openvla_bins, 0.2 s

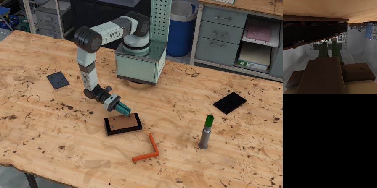R -73 93 1549, 85 50 -18, 44 -48 76, 14. Camera 1161, 3 -75 -66

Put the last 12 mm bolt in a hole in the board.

110 111 135 136 97 118 38
